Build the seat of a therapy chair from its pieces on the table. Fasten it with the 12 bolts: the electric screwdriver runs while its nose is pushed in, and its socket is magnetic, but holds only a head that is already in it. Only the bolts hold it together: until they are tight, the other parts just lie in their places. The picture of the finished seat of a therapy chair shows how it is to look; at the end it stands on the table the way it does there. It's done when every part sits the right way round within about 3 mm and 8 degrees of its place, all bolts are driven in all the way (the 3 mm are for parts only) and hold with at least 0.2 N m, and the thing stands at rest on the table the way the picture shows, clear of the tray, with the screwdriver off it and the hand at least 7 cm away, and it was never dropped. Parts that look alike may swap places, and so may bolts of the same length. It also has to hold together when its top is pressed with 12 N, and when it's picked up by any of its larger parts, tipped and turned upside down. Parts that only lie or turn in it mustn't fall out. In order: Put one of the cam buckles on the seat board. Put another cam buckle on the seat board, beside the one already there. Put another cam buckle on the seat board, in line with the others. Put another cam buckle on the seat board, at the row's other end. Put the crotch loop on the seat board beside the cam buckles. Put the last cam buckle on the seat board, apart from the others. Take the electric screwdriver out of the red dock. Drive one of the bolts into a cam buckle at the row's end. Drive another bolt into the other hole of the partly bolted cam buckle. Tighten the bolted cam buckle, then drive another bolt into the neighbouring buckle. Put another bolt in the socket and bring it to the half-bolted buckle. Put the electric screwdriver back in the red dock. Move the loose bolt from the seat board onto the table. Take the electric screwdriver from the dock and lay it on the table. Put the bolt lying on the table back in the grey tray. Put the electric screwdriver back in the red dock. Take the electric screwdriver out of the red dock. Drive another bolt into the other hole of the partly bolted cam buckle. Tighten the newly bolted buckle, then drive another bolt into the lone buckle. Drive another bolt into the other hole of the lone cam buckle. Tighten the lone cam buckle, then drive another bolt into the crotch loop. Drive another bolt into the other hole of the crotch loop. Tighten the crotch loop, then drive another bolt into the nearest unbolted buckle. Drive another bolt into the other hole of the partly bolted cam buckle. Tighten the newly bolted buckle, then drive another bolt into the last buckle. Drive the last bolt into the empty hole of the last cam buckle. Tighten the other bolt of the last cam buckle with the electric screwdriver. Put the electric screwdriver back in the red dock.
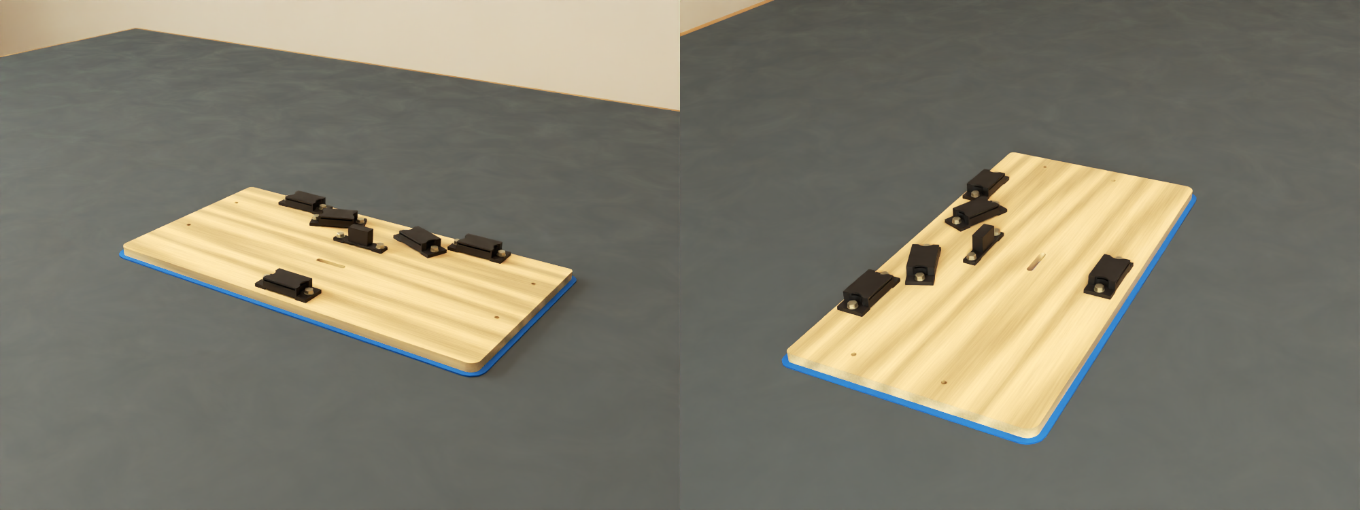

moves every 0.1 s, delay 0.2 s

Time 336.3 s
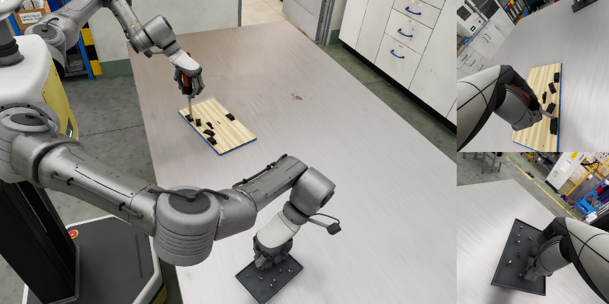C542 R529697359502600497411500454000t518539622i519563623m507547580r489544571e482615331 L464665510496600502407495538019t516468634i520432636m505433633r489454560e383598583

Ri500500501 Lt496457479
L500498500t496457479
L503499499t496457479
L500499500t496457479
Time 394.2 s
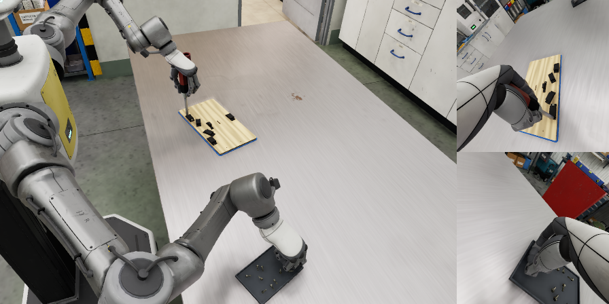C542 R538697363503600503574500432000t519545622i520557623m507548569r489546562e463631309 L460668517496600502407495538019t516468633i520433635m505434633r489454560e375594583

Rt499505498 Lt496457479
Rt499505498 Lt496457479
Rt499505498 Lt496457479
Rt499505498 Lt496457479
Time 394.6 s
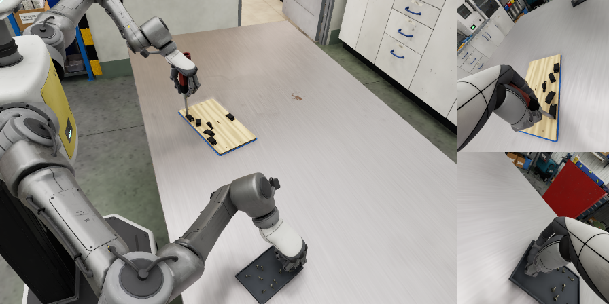C542 R538698363503600503574500432000t519545622i520557623m507548569r489546562e463631309 L460668517496600502407495538019t516468633i520433635m505434633r489454560e375594583

Rt499505498 Lt496457479
Rt499505498 Lt496457479
Rt499505498 Lt496457479
Rt499505498 Lt496457479
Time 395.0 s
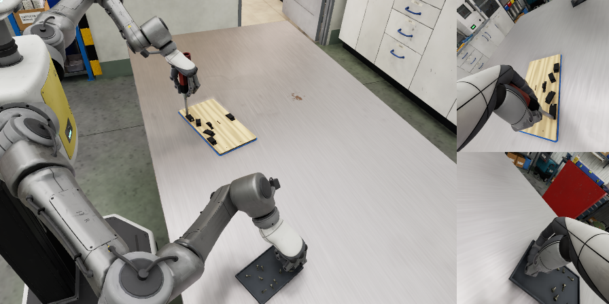C542 R538698363503600503574500432000t519545622i520557623m507548569r489546562e463631309 L460668517496600502407495538019t516468633i520433635m505434633r489454560e375594583

Rt499505498 Lt496457479
Rt499505498 Lt496457479
Rt499505498 Lt496457479
Rt499505498 Lt496457479
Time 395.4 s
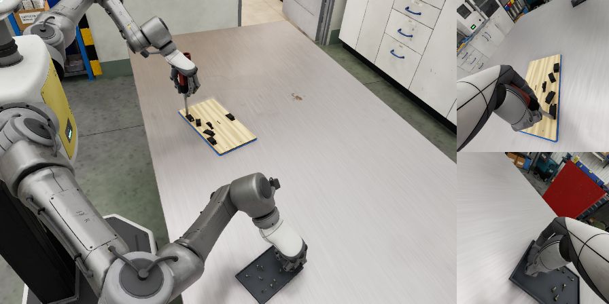C542 R538698363503600503574500432000t519545622i520557623m507548569r489546562e463631309 L460668517496600502407495538019t516468633i520433635m505434633r489454560e375594583

Rt499505498 Lt496457479
Rt499505498 Lt496457479
Rt499505498 Lt496457479
Rt499505498 Lt496457479
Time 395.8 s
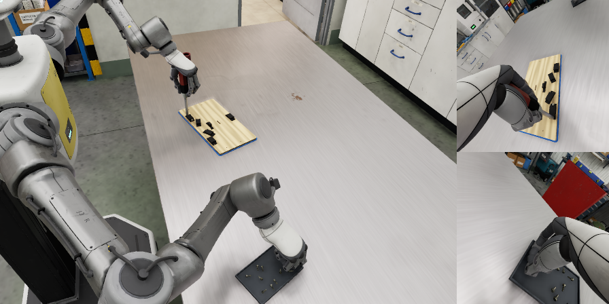C542 R538698363503600503574500432000t519545622i520557623m507548569r489546562e463631309 L460668517496600502407495538019t516468633i520433635m505434633r489454560e375594583

Rt499505498 L499501500t496457479
Rt499505498 L499498500t496457479m501515493
Rt499505498 L499497500t496457479
Rt499505498 Lt496457479
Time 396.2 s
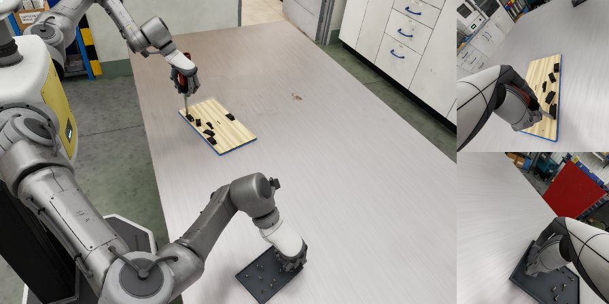C542 R538698363503600503574500432000t519545622i520557623m507548569r489546562e463631309 L460668517495600502407495537019t516468633i520432635m504434633r489454560e375594583

Rt499505498 L499498500t496457479
Rt499505498 Lt496457479
Rt499505498 Lt496457479
Rt499505498 Lt496457479
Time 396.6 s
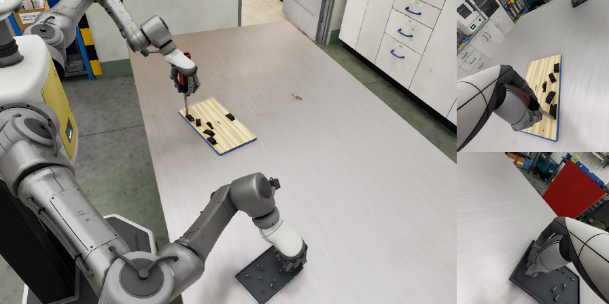C542 R538698363503600503574500432000t519545622i520557623m507548569r489546562e463631309 L460667517495600501408495538019t516468633i520432635m504434633r489454560e374593583

Rt499505498 Lt496457479
Rt499505498 Lt496457479
Rt499505498 Lt496457479
Rt499505498 Lt496457479
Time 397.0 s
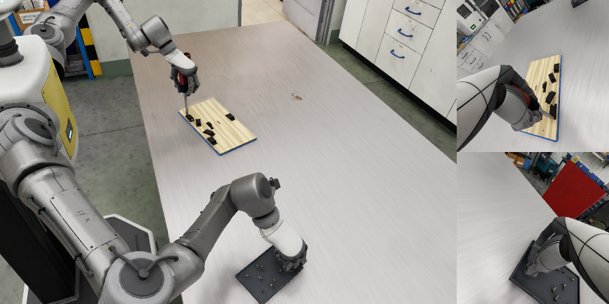C542 R538698363503600503574500432000t519545622i520557623m507548569r489546562e463631309 L460667517495600501408495538019t516468633i520432635m504434633r489454560e374593583

Rt499505498 Lt496457479
Rt499505498 Lt496457479
Rt499505498 Lt496457479
Rt499505498 Lt496457479
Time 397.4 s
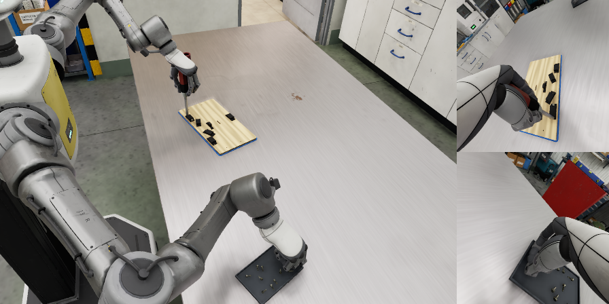C542 R538698363503600503574500432000t519545622i520557623m507548569r489546562e463630309 L460667517495600501408495538019t516468633i520432635m504434633r489454560e374593583

Rt499505498 Lt496457479
Rt499505498 Lt496457479
Rt499505498 Lt496457479
Rt499505498 Lt496457479
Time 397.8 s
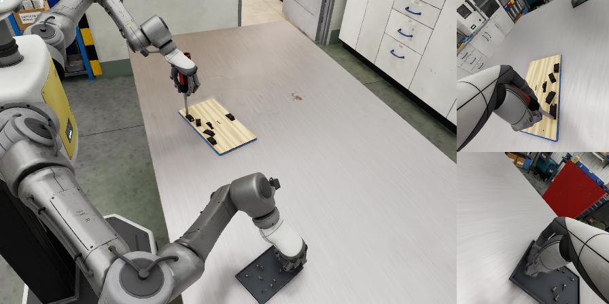C542 R538698363503600503574500432000t519545622i520557623m507548569r489546562e463630309 L460667517495600501408495538019t516468633i520432635m504434633r489454560e374593583

Rt499505498 Lt496457479
Rt499505498 Lt496457479
Rt499505498 Lt496457479
Rt499505498 Lt496457479
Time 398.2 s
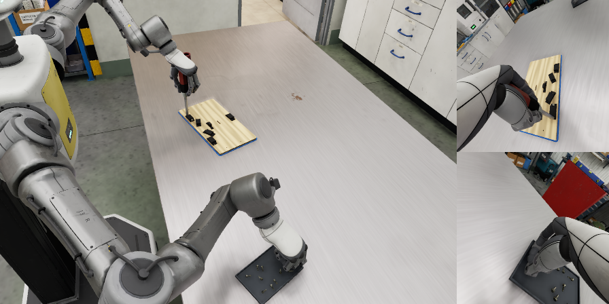C542 R538698363503600503574500432000t519545622i520557623m507548569r489546562e463630309 L460667517495600501408495538019t516468633i520432635m504434633r489454560e374593583

Rt499505498 L499493499t496457479
Rt499505498 L499482499t496457479
Rt499505498 L501478500t496457479e499484497
Rt499505498 L502486502t496457479
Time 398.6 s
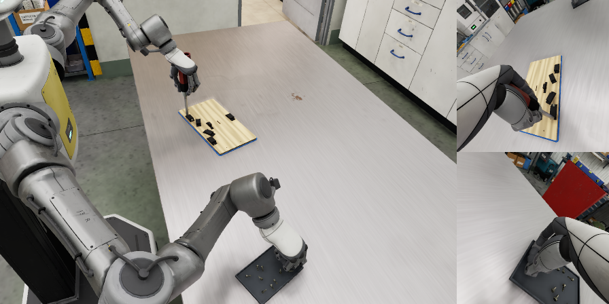C542 R538698363503600503573500432000t519545622i520557623m507548569r489546562e463630309 L460664517496600501407495538019t516468633i520432635m504434633r489454560e374592583

Rt499505498 L503495503t496457479
Rt499505498 Lt496457479
Rt499505498 Lt496457479
Rt499505498 Lt496457479
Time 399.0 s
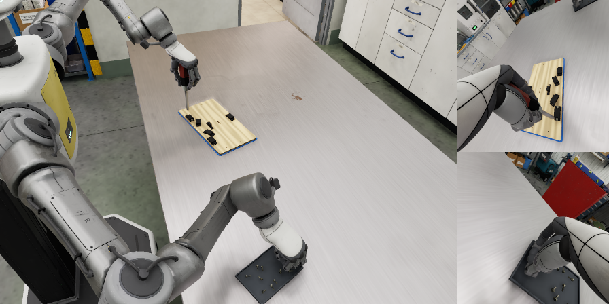C542 R538698363503600503574500432000t519545622i520557623m507548569r489546562e463631309 L461661518495600501407495538019t516468633i520432635m504434633r489454560e373589582

Rt499505498 Lt496457479
Rt499505498 Lt496457479
Rt499505498 Lt496457479
Rt499505498 Lt496457479
Rt499505498 Lt496457479
Rt499505498 Lt496457479
Rt499505498 L499498500t496457479
Rt499505498 Lt496457479
Rt499505498 Lt496457479
Rt499505498 Lt496457479
Rt499505498 Lt496457479
Rt499505498 Lt496457479
Rt499505498 Lt496457479
Rt499505498 Lt496457479
Rt499505498 Lt496457479
Rt499505498 Lt496457479
Rt499505498 Lt496457479
Rt499505498 Lt496457479
Rt499505498 Lt496457479
Rt499505498 Lt496457479
Rt499505498 Lt496457479
Rt499505498 L501499496t496457479
Rt499505498 L504500490t496457479
Rt499505498 L506502484t496457479
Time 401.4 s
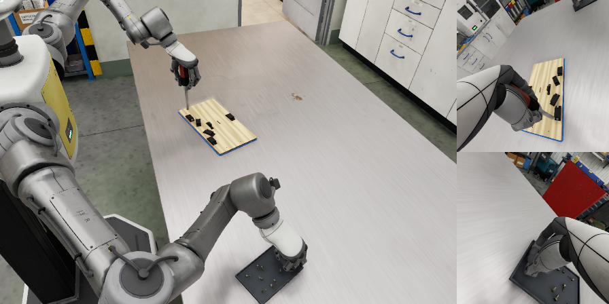C542 R538698363503600503574500432000t519545622i520557623m507548569r489546562e463631309 L461661518495600501407495538019t516468633i520432635m504434633r489454560e374589582

Rt499505498 L508504480t496457479
Rt499505498 L507506482t496457479
Rt499505498 L504507489t496457479
Rt499505499 L501506496t496457479
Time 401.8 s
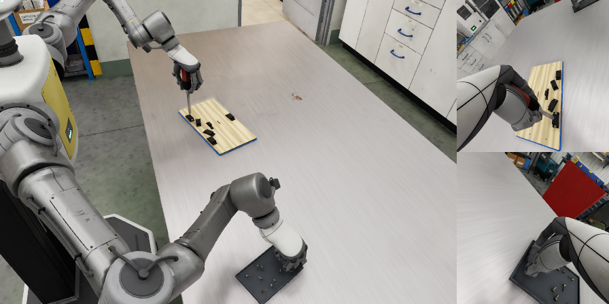C542 R538698363503600503574500432000t519545622i520557623m507548569r489546562e463631309 L464663511495600501408495538019t516468633i520432635m504434633r489454560e383592582

Rt499505499 L499504499t496457479m501516492
Rt499505499 L499503499t496457479
Rt499505498 L499503499t496457479
Rt499505498 L499503500t496457479
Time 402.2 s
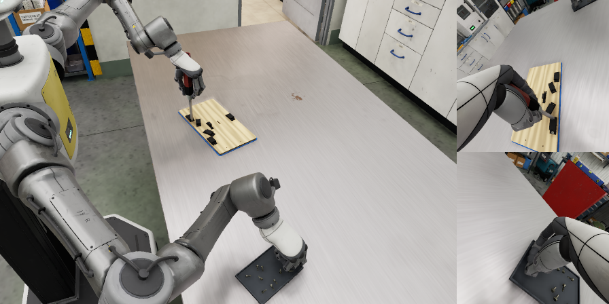C542 R538697363503600503574500432000t519545622i520557623m507548569r489546562e463630309 L465666510495600502407495538019t516468633i520432635m504434633r489454560e385594582

Rt499505498 L499503500t496457479
Rt499505498 L499505500t496457479
Rt499505498 L499506500t496457479
Rt499505498 L499505500t496457479
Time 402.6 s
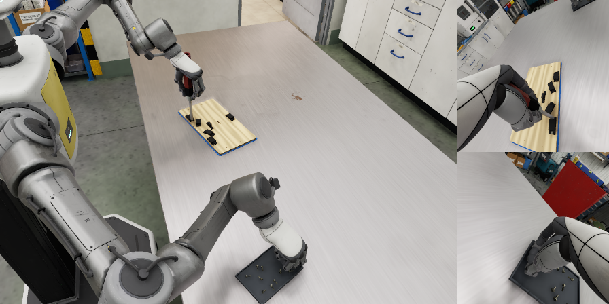C542 R538698363503600503574500432000t519545622i520557623m507548569r489546562e463631309 L465667509496600502408495538019t515468633i520432635m504434633r489454560e385595582

Rt499505498 L499505500t496457479
Rt499505498 Lt496457479
Rt499505498 L498504500t496456479
Rt498505498 Lt496456479
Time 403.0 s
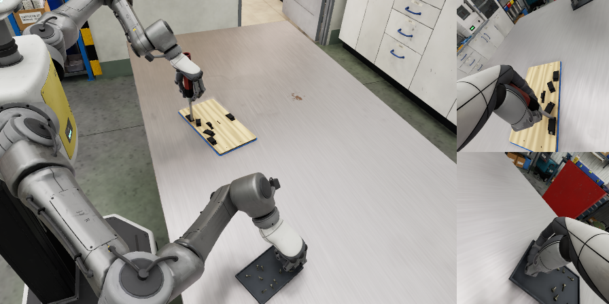C542 R538698363503600503574500432000t519545622i520557623m507548569r489546562e463631309 L465668509496600502408495538019t515469633i520433635m504434633r489454560e385596582

Rt498505498 L499504500t496457479
Rt498505498 L499504500t496457479
Rt498505498 Lt496456479
Rt498505498 Lt496456479
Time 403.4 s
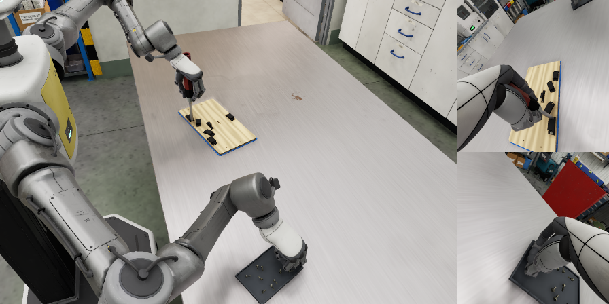C542 R538698363503600503574500432000t519545622i520557623m507548569r489546562e463631309 L465668509496600502408495538019t515469633i520433635m504434633r489454560e386596582

Rt498505498 Lt496456479
Rt498505498 Lt496456479
Rt498505498 Lt496456479
Rt498505498 Lt496456479
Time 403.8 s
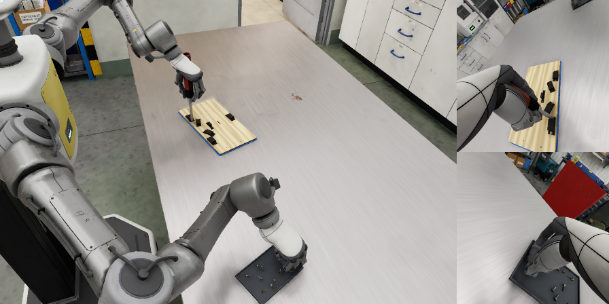C542 R538698363503600503574500432000t519545622i520557623m507548569r489546562e463631309 L465668509496600502407495538019t515468633i520433635m504434633r489454560e386596582

Rt498505498 Lt496456479
Rt498505498 Lt496456479
Rt498505498 Lt496456479
Rt498505498 Lt496456479
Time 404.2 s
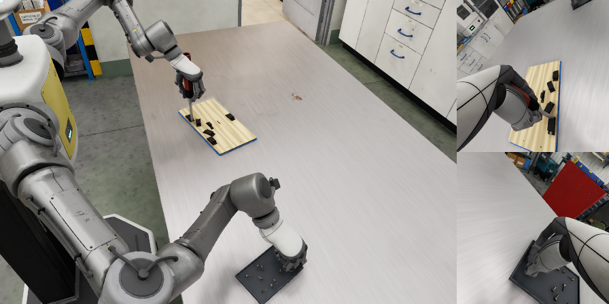C542 R538698363503600503574500432000t519545622i520557623m507548569r489546562e463631309 L465668509496600502407495538019t515469633i520433635m504434633r489454560e386596582

Rt498505498 Lt496456479
Rt498505498 Lt496456479
Rt498505498 Lt496456479
Rt498505498 Lt496456479m501515493
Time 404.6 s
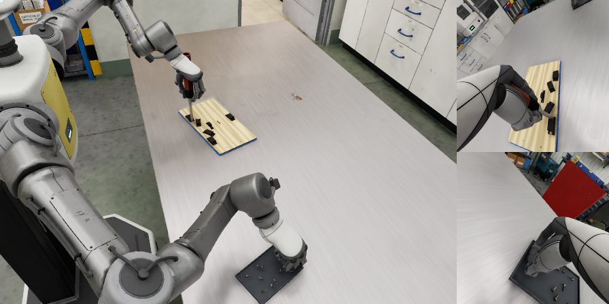C542 R538698363503600503574500432000t519545622i520557623m507548569r489546562e463631309 L465668509495600502407495537019t515468633i519432635m504434633r489454560e386596582

Rt498505498 Lt496456479
Rt498505498 Lt496456479
Rt498505498 Lt496456479
Rt498505498 Lt496456479
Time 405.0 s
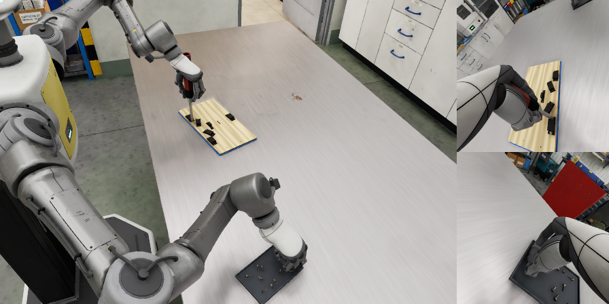C542 R538698363503600503574500432000t519545622i520557623m507548569r489546562e463631309 L465668509496600502407495538019t515469633i520433635m504434633r489454560e386596582

Rt498505498 Lt496456479
Rt498505498 L499502500t496456479
Rt498505498 L499499500t496456479
Rt498505498 L498498500t496456479
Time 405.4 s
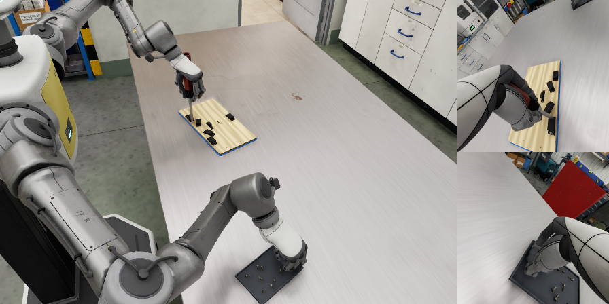C542 R538698363503600503574500432000t519545622i520557623m507548569r489546562e463631309 L465668509496600502408495538019t515469633i520433635m504434633r489454560e386596582

Rt498505498 L498498500t496456479
Rt498505498 L499499500t496456479
Rt498505498 Lt496456479
Rt498505498 Lt496456479
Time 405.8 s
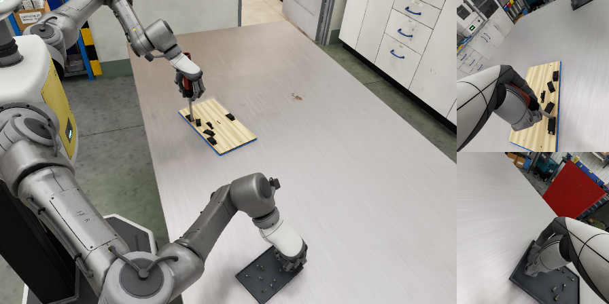C542 R538698363503600503574500432000t519545622i520557623m507548569r489546562e463631309 L465667509495600502408495538019t515468633i520432635m504434633r489454560e385595582

Rt498505498 Lt496456479
Rt498505498 Lt496456479
Rt498505498 Lt496456479
Rt498505498 Lt496456479
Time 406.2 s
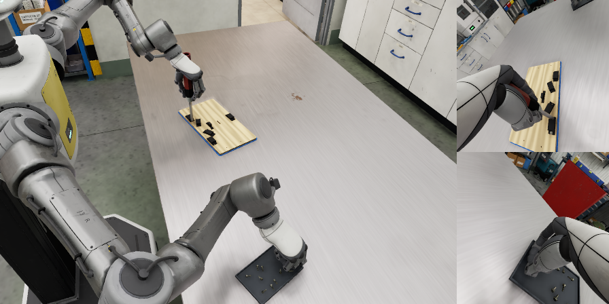C542 R538698363503600503574500432000t519545622i520557623m507548569r489546562e463631309 L465667509495600502408495538019t515469634i520432635m504434633r489454560e385595582

Rt498505498 Lt496456479
Rt498505498 Lt496456479
Rt498505498 Lt496456479
Rt498505498 Lt496456479
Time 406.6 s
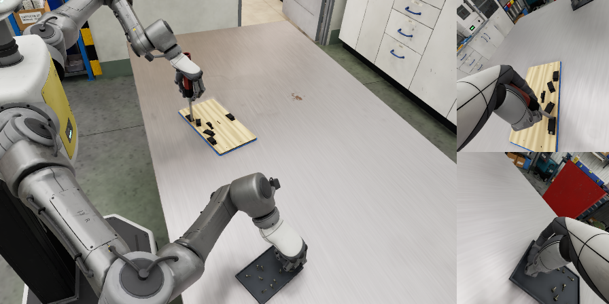C542 R538698363503600503574500432000t519545622i520557623m507548569r489546562e463630309 L465667509495600502408495538019t515469634i520432635m504434633r489454560e385595582

Rt498505498 Lt496456479
Rt498505498 Lt496456479
Rt498505498 Lt496456479
Rt498505498 Lt496456479
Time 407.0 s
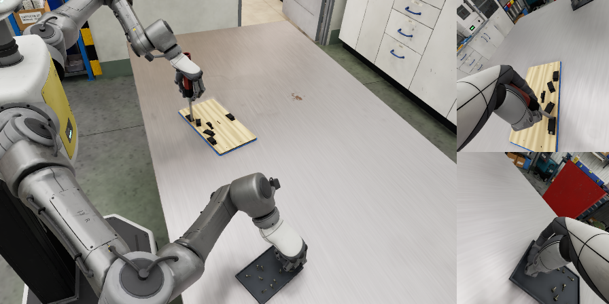C542 R538698363503600503574500432000t519545622i520557623m507548569r489546562e463630309 L465667509495600502407495538019t515469634i520432635m504434633r489454560e385595582

Rt498505498 Lt496456479
Rt498505498 Lt496456479
Rt498505498 Lt496456479
Rt498505498 Lt496456479
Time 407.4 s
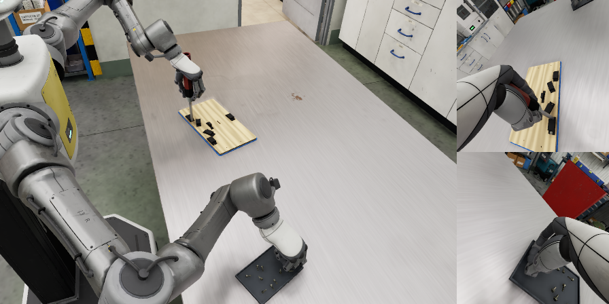C542 R538698363503600503574500432000t519545622i520557623m507548569r489546562e463631309 L465667509495600502407495538019t515468634i520432635m504434633r489454560e385595582

Rt498505498 Lt496456479
Rt498505498 Lt496456479
Rt498505498 L499495500t496456479
Rt498505498 L498484500t496456479e498487498
